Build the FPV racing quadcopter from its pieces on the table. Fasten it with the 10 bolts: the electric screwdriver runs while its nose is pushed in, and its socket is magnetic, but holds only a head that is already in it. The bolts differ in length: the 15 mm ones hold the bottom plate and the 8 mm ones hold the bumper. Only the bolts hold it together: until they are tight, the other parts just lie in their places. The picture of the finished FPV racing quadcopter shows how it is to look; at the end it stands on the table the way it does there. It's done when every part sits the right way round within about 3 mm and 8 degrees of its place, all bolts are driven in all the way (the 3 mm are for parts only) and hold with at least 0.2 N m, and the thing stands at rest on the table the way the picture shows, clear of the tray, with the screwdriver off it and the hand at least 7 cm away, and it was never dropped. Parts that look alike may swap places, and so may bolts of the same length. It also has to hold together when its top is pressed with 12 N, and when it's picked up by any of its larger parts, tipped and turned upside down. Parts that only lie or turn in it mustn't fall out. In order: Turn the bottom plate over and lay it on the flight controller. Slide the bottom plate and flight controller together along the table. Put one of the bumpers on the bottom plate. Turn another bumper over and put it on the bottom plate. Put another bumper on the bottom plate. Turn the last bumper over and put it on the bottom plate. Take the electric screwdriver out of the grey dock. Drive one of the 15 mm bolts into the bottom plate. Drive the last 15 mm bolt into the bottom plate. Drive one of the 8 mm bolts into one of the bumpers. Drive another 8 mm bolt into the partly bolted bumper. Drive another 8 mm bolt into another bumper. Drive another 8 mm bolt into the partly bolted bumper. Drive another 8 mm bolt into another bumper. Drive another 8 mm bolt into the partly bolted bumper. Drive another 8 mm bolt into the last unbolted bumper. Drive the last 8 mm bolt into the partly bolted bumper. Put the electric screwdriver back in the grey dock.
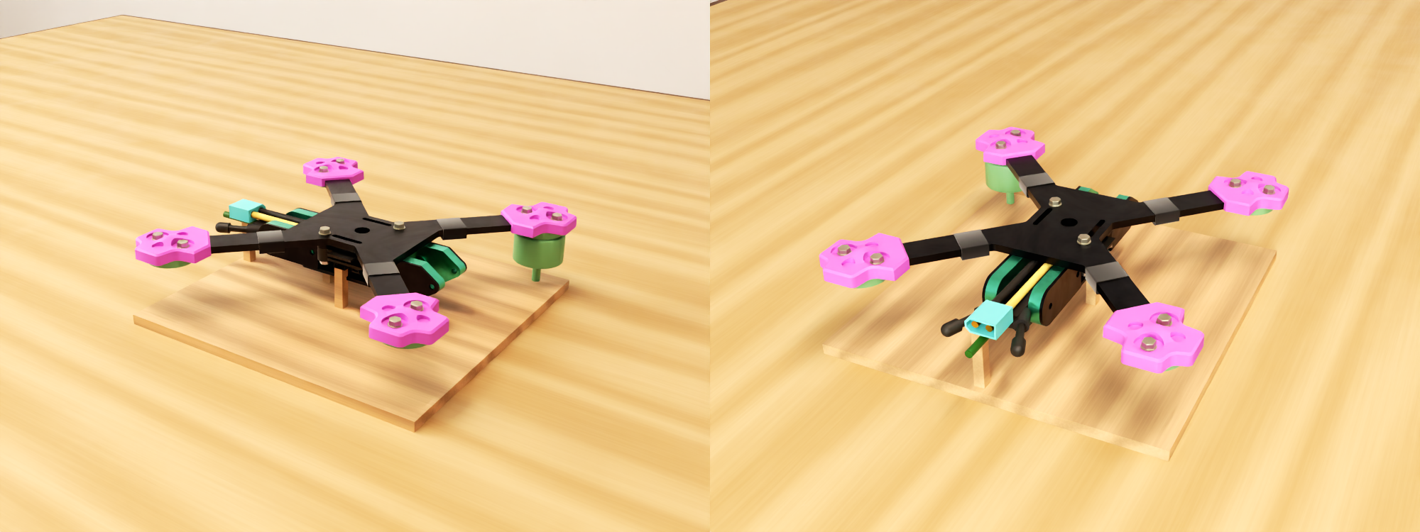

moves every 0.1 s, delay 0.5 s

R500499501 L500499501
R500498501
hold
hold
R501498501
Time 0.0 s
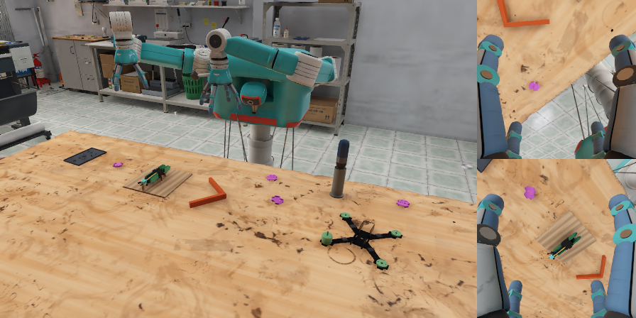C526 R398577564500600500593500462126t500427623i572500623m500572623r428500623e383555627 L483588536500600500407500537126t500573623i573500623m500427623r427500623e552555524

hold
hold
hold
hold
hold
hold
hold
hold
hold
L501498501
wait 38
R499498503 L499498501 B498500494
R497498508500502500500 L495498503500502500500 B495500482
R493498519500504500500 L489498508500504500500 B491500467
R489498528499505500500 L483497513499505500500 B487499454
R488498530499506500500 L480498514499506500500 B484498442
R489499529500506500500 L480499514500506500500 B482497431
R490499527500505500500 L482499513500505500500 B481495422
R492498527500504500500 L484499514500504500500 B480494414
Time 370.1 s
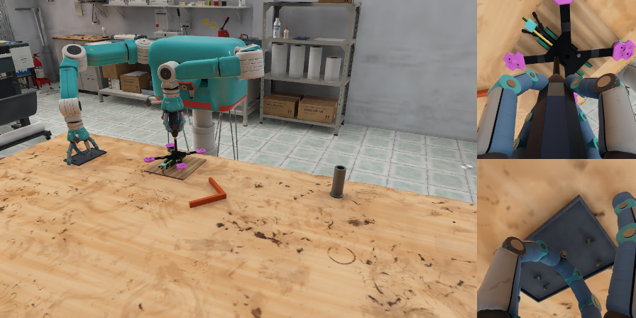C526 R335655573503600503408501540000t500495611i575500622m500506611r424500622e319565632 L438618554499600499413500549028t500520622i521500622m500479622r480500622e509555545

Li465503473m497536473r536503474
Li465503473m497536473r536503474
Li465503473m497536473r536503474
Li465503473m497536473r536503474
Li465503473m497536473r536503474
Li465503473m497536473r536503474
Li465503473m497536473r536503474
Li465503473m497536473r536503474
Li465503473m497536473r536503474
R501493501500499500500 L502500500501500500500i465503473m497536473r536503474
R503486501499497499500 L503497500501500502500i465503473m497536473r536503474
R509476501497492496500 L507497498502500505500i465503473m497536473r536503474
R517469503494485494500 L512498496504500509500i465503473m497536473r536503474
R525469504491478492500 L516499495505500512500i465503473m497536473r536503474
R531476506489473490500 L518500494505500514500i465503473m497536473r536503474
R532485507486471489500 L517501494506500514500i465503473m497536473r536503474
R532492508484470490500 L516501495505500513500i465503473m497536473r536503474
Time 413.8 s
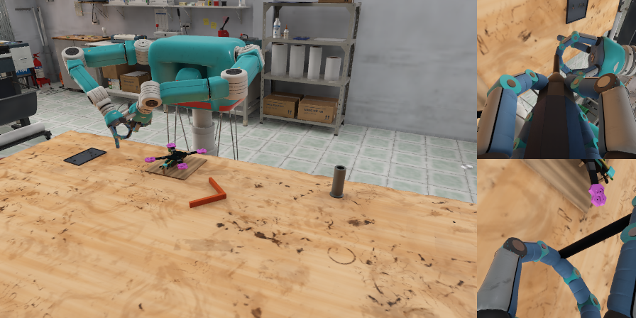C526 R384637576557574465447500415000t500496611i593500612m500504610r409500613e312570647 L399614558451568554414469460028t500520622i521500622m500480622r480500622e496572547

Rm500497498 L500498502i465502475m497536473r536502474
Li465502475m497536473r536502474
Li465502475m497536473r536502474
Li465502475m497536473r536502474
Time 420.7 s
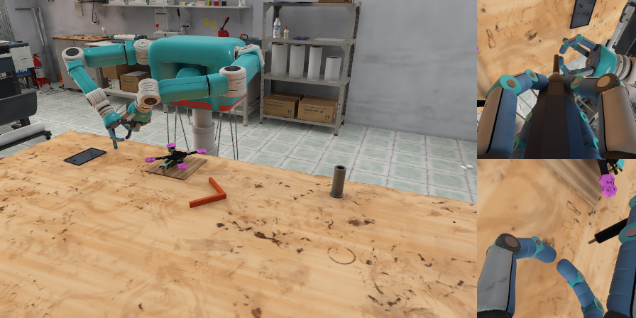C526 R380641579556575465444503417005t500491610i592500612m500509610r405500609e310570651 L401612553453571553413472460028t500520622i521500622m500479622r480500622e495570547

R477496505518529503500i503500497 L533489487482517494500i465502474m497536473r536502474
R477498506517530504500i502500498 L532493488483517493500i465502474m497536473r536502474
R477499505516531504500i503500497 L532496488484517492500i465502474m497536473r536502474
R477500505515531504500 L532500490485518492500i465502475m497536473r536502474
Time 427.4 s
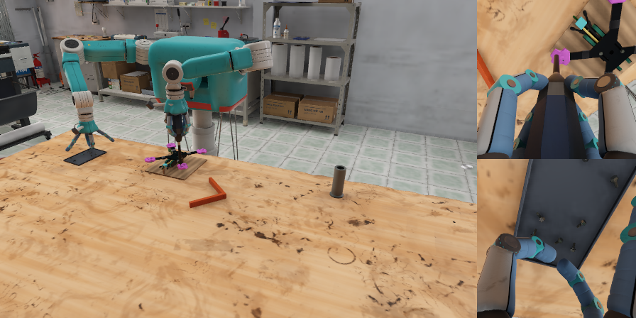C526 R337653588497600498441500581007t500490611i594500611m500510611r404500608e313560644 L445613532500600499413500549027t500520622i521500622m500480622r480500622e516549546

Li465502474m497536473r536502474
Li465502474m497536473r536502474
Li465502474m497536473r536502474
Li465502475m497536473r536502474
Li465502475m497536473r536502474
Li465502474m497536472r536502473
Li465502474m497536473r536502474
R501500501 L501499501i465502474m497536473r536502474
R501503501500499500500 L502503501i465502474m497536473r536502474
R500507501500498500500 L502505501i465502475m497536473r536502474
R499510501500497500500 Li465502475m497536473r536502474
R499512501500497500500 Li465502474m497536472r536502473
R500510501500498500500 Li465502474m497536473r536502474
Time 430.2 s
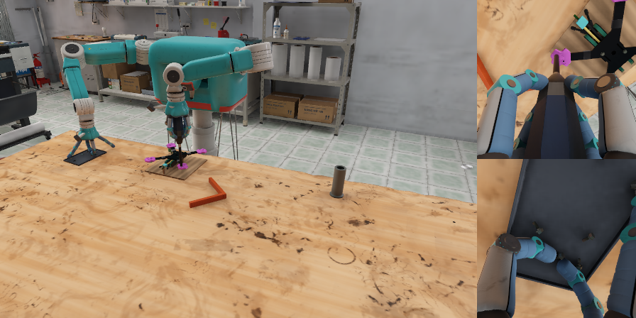C526 R337660588497600498437500578006t500490611i594500611m500510611r404500608e313565642 L446615532500600499413500549027t500520622i521500622m500480622r480500622e516550546

Ri500500499r504500503 L501506501i465502475m497536473r536502474
Ri499500500m500498498r505500504 L500506501i465502475m497536473r536502474
Rr505500504 Li465502475m497536473r536502474
Ri501500499r504500503 Li465502475m497536473r536502474
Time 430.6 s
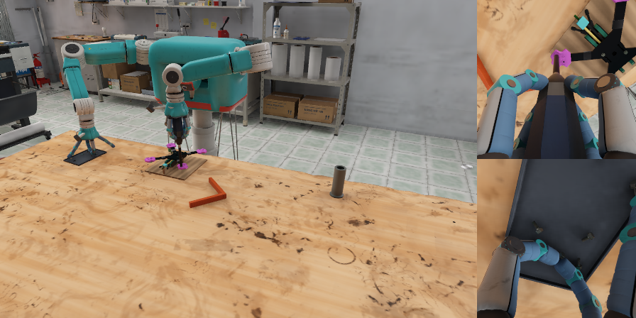C526 R337660588497600498437500578000t500494611i593500611m500506611r404500608e313565642 L445616532500600499413501549027t500520622i521500622m500480622r480500622e515550546

Ri501500499r504500503 Li465502475m497536473r536502474
Rr505500504 Li465502475m497536473r536502474
Li465502475m497536473r536502474
Rt500502499m500497498 Li465502475m497536473r536502474
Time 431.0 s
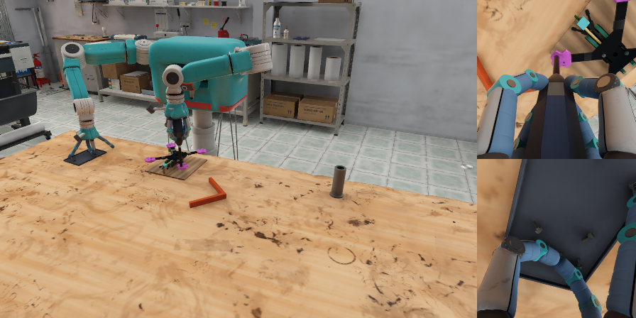C526 R337661588497600498437500578000t500494610i590500614m500506610r407500611e313565642 L445617532500600499413501549027t500520622i521500622m500479622r480500622e515551546

R500497500t500503498m500495497r505500504 Li465502475m497536473r536502474
R500494500m500494496 Li465502475m497536473r536502474
R500490500t500504497i501500499m500493495e500491501 Li465502475m497536473r536502474
R501487500t500505497m500492495r503500502 Li465502475m497536473r536502474
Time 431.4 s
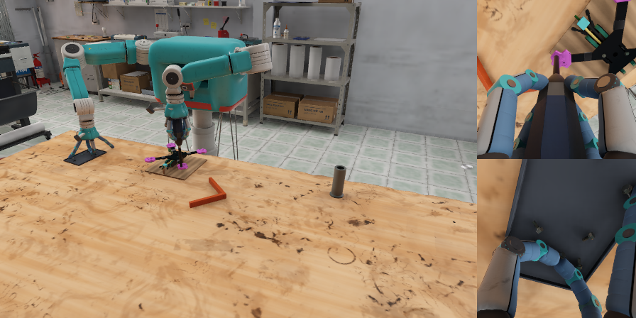C526 R337661588497600498437500578000t500494610i589500614m500506610r408500612e313565642 L445617532501600499413501549027t500520622i521500622m500479622r480500622e515551546

R501488500t500505496i502500499m500492494 Li465502475m497536473r536502474
R501492501t500506495i502500499m500491493r502500501 Li465502474m497536472r536502473
R500494500t500507495i501500499m500490492r503500502 L501503501i465502475m497536473r536502474
Rm500489491r504500502 Li465502475m497536473r536502474
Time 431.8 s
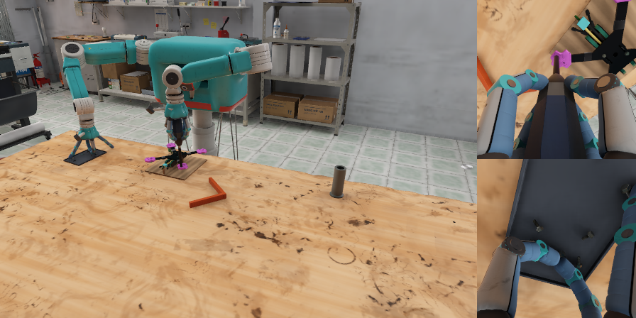C526 R337660588498600498437500578000t500495610i588500615m500506610r410500614e313564643 L445617532501600499413501549027t500520622i521500622m500479622r480500622e515551546

Rt500508494i499500500m500488491r504500503 Li465502474m497536473r536502474
Rm500487490r504500502 Li465502474m497536473r536502474
Rt500509493i501500499m500486489r504500502 Li465502475m497536473r536502474
Rt500509492m500486488r502500501 Li465502475m497536473r536502474
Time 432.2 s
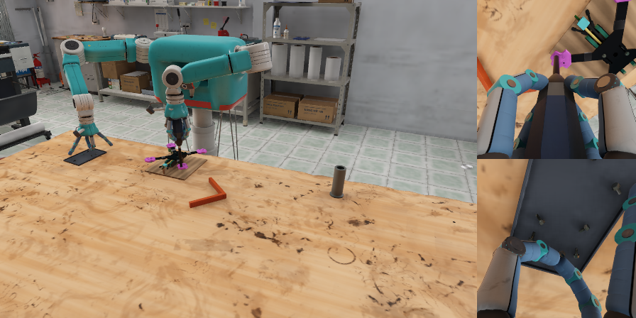C526 R337656588497600498437500578000t500495611i588500615m500506611r414500616e313561643 L445617532501600499413501549027t500520622i521500622m500479622r480500622e515550546

Ri502500499r503500502 Li465502475m497536473r536502474
Rr504500502 Li465502474m497536473r536502474
Rr503500501 Li465502474m497536473r536502474
Li465502475m497536473r536502474
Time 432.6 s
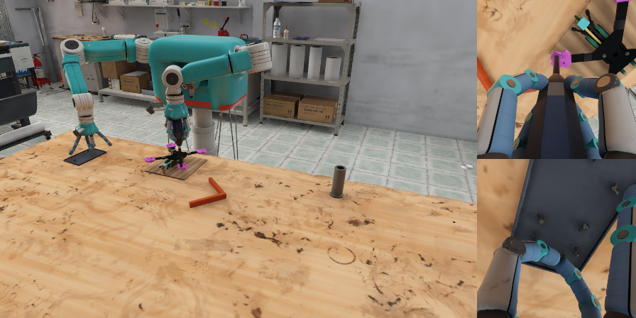C526 R337655588497600498437500578000t500495611i584500618m500506611r417500619e313561643 L445617532501600499413501549027t500520622i521500622m500480622r480500622e515550546

Rr501500500 Li465502475m497536473r536502474
Rr501500501 Li465502475m497536473r536502474
Li465502474m497536473r536502474
Li465502474m497536473r536502474
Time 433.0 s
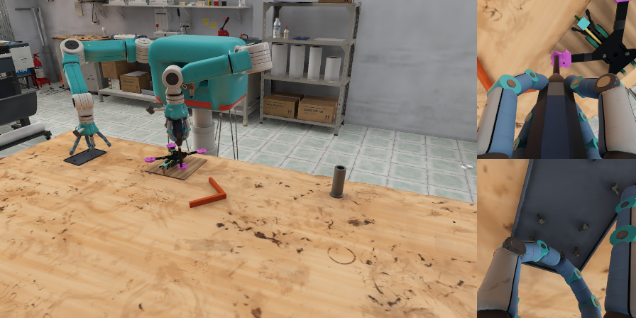C526 R337655588497600498437500578000t500495611i583500619m500506611r421500621e313561643 L445617532501600499413501549027t500520622i521500622m500480622r480500622e515550546

Rr501500500 Li465502475m497536473r536502474
Rr500500499 Li465502475m497536473r536502474
Li465502475m497536473r536502474
Rr500500499 Li465502475m497536473r536502474
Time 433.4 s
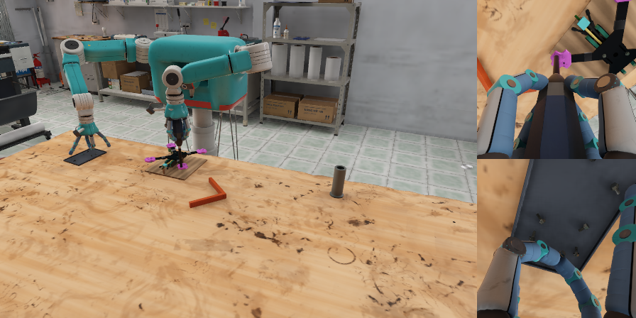C526 R337655588497600498437500578000t500495611i585500618m500506611r424500621e313561643 L445617532501600499413501549027t500520622i521500622m500480622r480500622e515550546

Li465502475m497536473r536502474
Rr500500501 Li465502475m497536473r536502474
Li465502475m497536473r536502474
Li465502475m497536473r536502474
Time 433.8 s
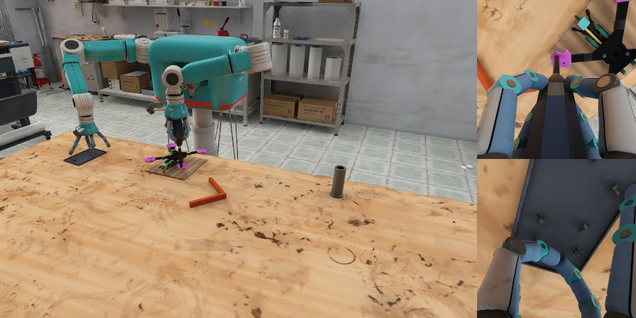C526 R337655588497600498437500578000t500495611i585500618m500506611r425500622e313561643 L445617532501600499413501549027t500520622i521500622m500479622r480500622e515550546

Li465502475m497536473r536502474
Li465502475m497536473r536502474
Li465502475m497536473r536502474
Rr500500499 Li465502475m497536473r536502474
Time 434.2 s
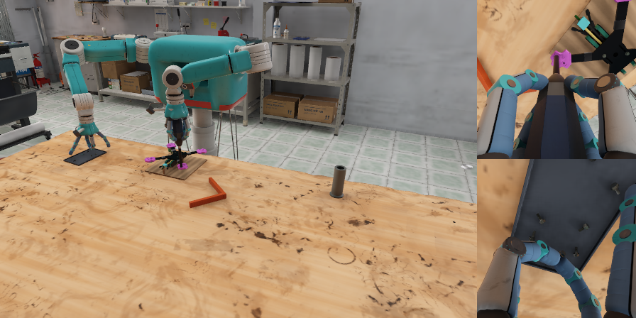C526 R337655588497600498437500578000t500495611i585500618m500506611r424500621e313561643 L445617532501600499413501549027t500520622i521500622m500479622r480500622e515550546

Li465502475m497536473r536502474
Li465502475m497536473r536502474
Li465502475m497536473r536502474
Li465502475m497536473r536502474
Li465502475m497536473r536502474
Rr500500501 Li465502475m497536473r536502474
R501498501499499500500 L501502501i465502475m497536473r536502474
R504497500499495499500 L502499501501501502500i465502475m497536473r536502474
R508496499498489497500r501500500 L505496500502501504500i465502475m497536473r536502474
R515493497496480494500 L509497498503500507500i465502474m497536473r536502474
R521490497493473493500 L513499496504499510500i465502474m497536473r536502474
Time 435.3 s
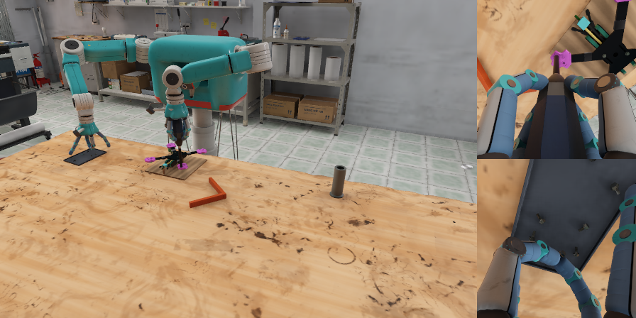C526 R337655588497600498437500578000t500495611i585500618m500506611r424500621e313561643 L445617532501600499413501549027t500520622i521500622m500479622r480500622e515550546

R524488497491469492500 L517500495506500513500i465502475m497536473r536502474
R525488496490467492500 L518501494506500515500i465502475m497536473r536502474
R525489494488467493500 L517502494506500514500i465502474m497536473r536502474
R526489494487467494500 L514501495505500512500i465502474m497536473r536502474
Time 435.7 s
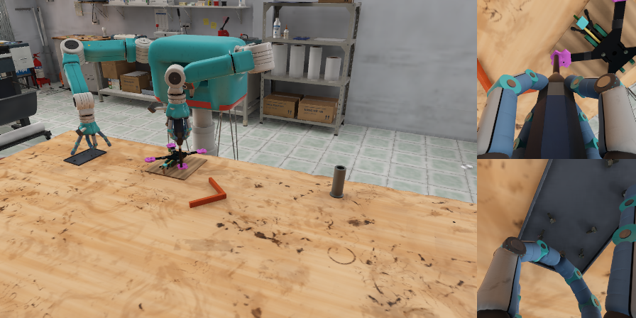C526 R340655588501600496428504570000t500495611i585500618m500506611r425500622e313561644 L446616532497600501413497550028t500520622i521500622m500479622r480500622e517550546

R526488495485468494500 L510500497504500508500i465502474m497536473r536502474
R526488496484468495500e498501504 L506498498502500505500i465502475m497536473r536502474
R525488497482469496500 L503495499i465502474m497536473r536502474
R525488497481469497500 L502492500i465502474m497536473r536502473
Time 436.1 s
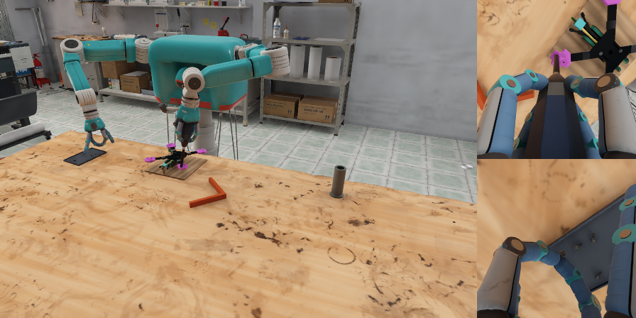C526 R352650585519597485405522522000t500495611i585500618m500506611r425500622e311561647 L453617529475596509416474548027t500520622i521500622m500480622r480500622e534555548

R525487496480470497500 L499488501500501500500i465502474m497536473r536502473
R525489496479471498500 L496488503501502501500i465502474m497536473r536502473
R525491496478473499500 L487488505502505502500i465502474m497536473r536502474
R523492497479476499500 L477488508503509504500i465502474m497536473r536502474
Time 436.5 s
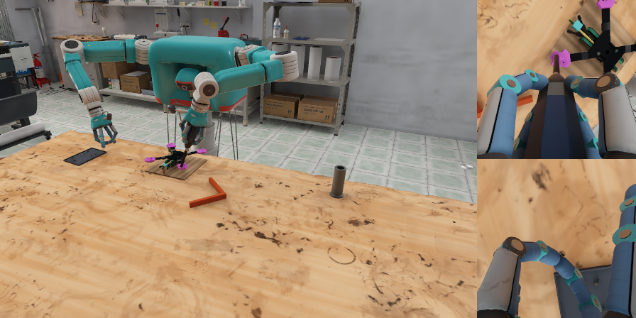C526 R362646583533592477407528477000t500495611i585500618m500506611r425500622e311562649 L456618528467594513419465547027t500520622i521500622m500480622r480500622e539558549

R517493497484482500500 L467488511503512506500i465502474m497536473r536502473e475503493
R511494498489488500500e501504499 L461491513504513508500i465502474m497536473r536502473
R505496500494494500500 L458493513505514508500i465502474m497536473r536502473e466511493
L458493512504514509500i465502474m497536473r536502474
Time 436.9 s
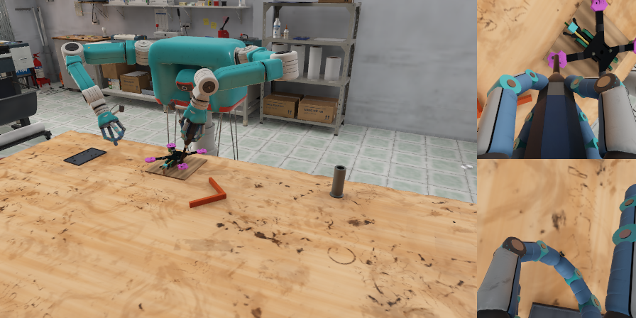C526 R373642580548582469428517433000t500495611i585500618m500506611r425500622e310565651 L455615528467593515420464548027t500520622i521500622m500480622r480500622e539557550

R501501502 L460498514504514510500i465502474m497536473r536502474
L459496514504514511500i465502474m497536473r536502473
L459495514503514511500i465502474m497536473r536502473
L459495515503513511500i465502474m497536473r536502473
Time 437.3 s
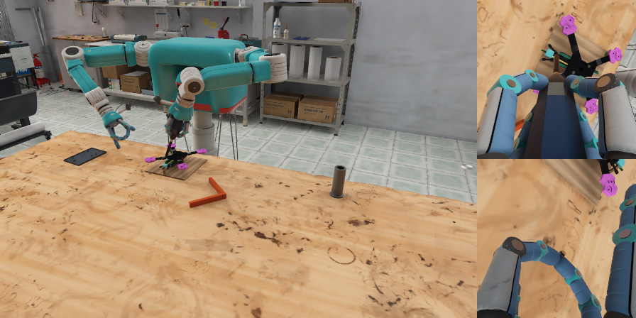C526 R380639579557574465446501416000t500495611i585500618m500506611r425500622e310569651 L440611533462589526434454559027t500520622i521500622m500480622r480500622e529559547

L458496516503512511500i465502474m497536473r536502473
L459497517503511511500i465502474m497536473r536502473
L468500519502509510500i465502474m497536473r536502473
L478502521501506508500i465502474m497536473r536502473
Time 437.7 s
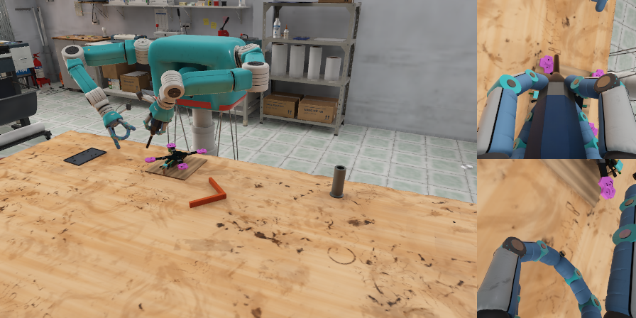C526 R380639579557574464447500415000t500495611i585500618m500506611r425500622e310568651 L422610539456580541455441568027t500520622i521500622m500480622r480500622e514566545

L491505523501503504500i465502474m497536473r536502473
L499506524500502502500i465502474m497536473r536502473
L503505518i465502474m497536473r536502473
L503502512500500500500i465502474m497536473r536502473
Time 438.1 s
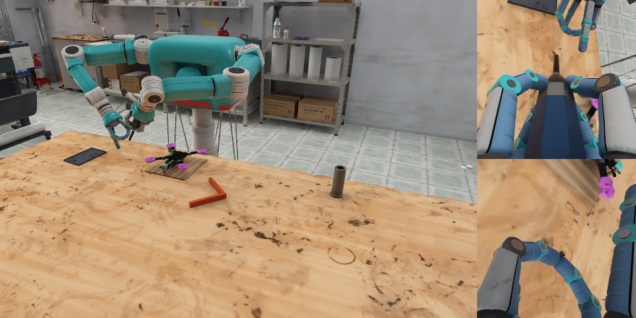C526 R380639579557574464447500415000t500495611i585500618m500506611r425500622e310568651 L402610547452570553480432571027t500520622i521500622m500480622r480500622e494573548

L502501506i465502474m497536473r536502473
L501499502i465502474m497536473r536502473
Li465502474m497536473r536502473
Li465502474m497536473r536502473
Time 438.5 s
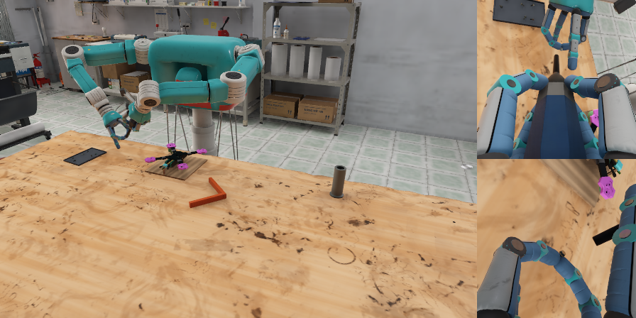C526 R380639579557574464447500415000t500495611i585500618m500506611r425500622e310568651 L400613556451568555485431571027t500520622i521500622m500480622r480500622e495576548

Li465502474m497536473r536502473
Li465502474m497536473r536502473
Li465502474m497536473r536502473
Li465502474m497536473r536502473
Li465502474m497536473r536502473
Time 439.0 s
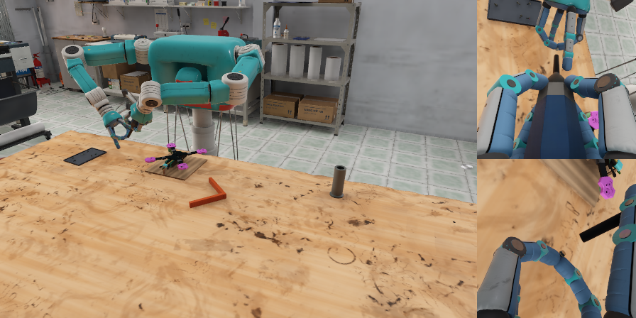C526 R380639579557574464447500415000t500495611i585500618m500506611r425500622e310568651 L400613557451568555485431571027t500520622i521500622m500480622r480500622e496577548

Li465502474m497536473r536502473
Li465502474m497536473r536502473
Li465502474m497536473r536502473
Li465502474m497536473r536502473
Li465502474m497536473r536502473
Li465502474m497536473r536502473
Li465502474m497536473r536502473
Li465502474m497536473r536502473
Li465502474m497536473r536502473
Li465502474m497536473r536502473
Li465502474m497536473r536502473
Li465502474m497536473r536502473
R502498499 Li465502474m497536473r536502473
R505497496 Li465502474m497536473r536502473
R508496494 Li465502474m497536473r536502473
R509495494 Li465502474m497536473r536502473
R508494495 Li465502474m497536473r536502473
R505494497 Li465502474m497536473r536502473
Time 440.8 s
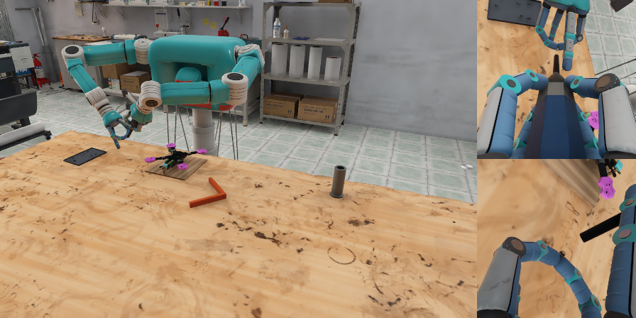C526 R380639579557574464447500415000t500495611i585500618m500506611r425500622e310568651 L400613557451568555485431571027t500520622i521500622m500480622r480500622e496577548

R502496499 Li465502474m497536473r536502473
R501497500 Li465502474m497536473r536502473
Li465502474m497536473r536502473
R501498500 Li465502474m497536473r536502473
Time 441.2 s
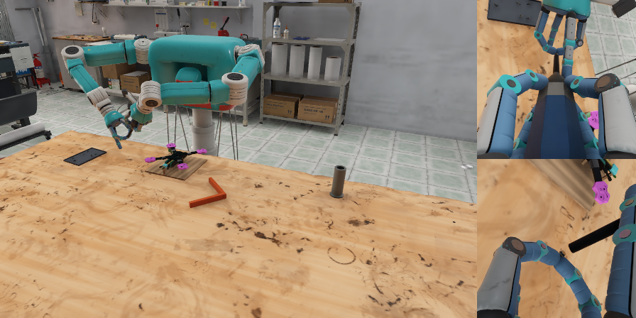C526 R383638576557574464447500415000t500495611i585500618m500506611r425500622e311568647 L400613557451568555485431571027t500520622i521500622m500480622r480500622e496577548

Li465502474m497536473r536502473
Li465502474m497536473r536502473
Li465502474m497536473r536502473
Li465502474m497536473r536502473
Li465502474m497536473r536502473
Li465502474m497536473r536502473
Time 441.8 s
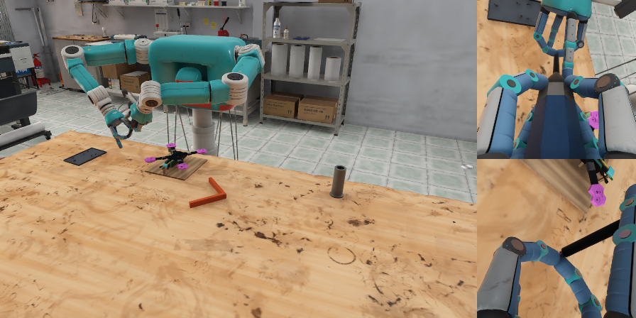C526 R384637575557574464447500415000t500495611i585500618m500506611r425500622e312568646 L400613557451568555485431571027t500520622i521500622m500479622r480500622e496577548

Li465502474m497536473r536502473
Li465502474m497536473r536502473
Li465502474m497536473r536502473
Li465502474m497536473r536502473
Li465502474m497536473r536502473
Rt500512488m500481481r499500500 Li465502474m497536473r536502473
Rt500516484m500477474 L500498502i465502474m497536473r536502473
Rm500476474 Li465502474m497536473r536502473
L500499502i465502474m497536473r536502473
Rr501500500 L500499502504493495500i465502474m497536473r536502473
L500499503514480484500i465502474m497536473r536502473e500491498
L500498502522469474500i465502474m497536473r536502473
L500498502525464471500i465502474m497536473r536502473
L500498501525463470500i465502474m498536473r536502474
L500498501526463470500i465502474m498536473r536502474
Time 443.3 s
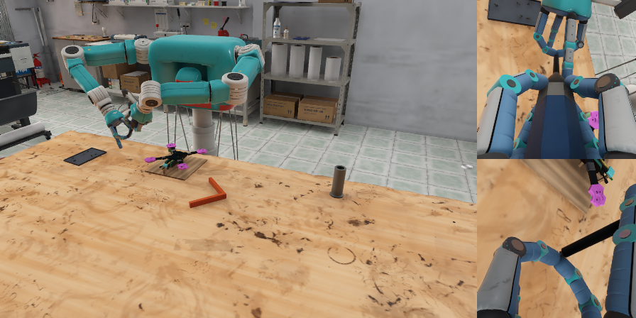C526 R384637575557574464447500415000t500495611i585500618m500506611r424500622e312568646 L400613557451568555484431570027t500520622i521500622m500480622r480500622e496577548

Rt500516484 L500498501526464470500i465502474m498536473r536502474
L500497501525465471500i465502474m498536473r536502474
Rm500476473 L500497501524465471500i465502474m498536473r535502474
L500498502524465471500i465502474m498536473r535502474
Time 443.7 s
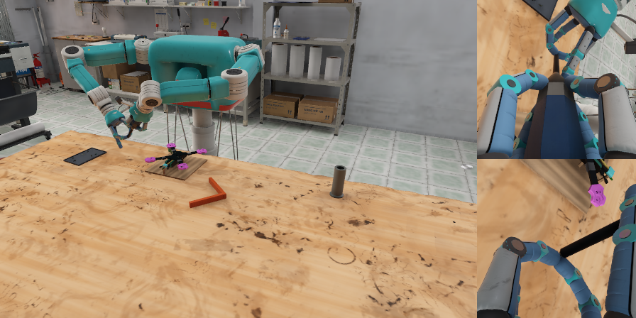C526 R384637575557574464447500415000t500495611i585500618m500506611r425500622e312568646 L400613557451568555440428535027t500520622i521500622m500479622r480500622e496572547

L500498501515478482500i465502474m498536473r535502474
L500498501497505504500i465502474m498536473r535502474
L501498501486520516500i465502474m498536473r535502474
L501498501490514512500i465502474m498536473r535502474
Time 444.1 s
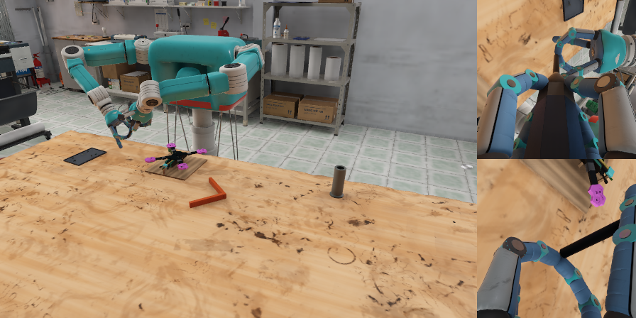C526 R384637575557574464447500415000t500495611i585500618m500506611r425500622e312568646 L400613557452568555412461471027t500520622i521500622m500480622r480500622e495567547

Li465502474m498536473r535502474
Li465502474m498536473r535502474
Li465502474m498536473r535502474
Li465502474m498536473r535502474
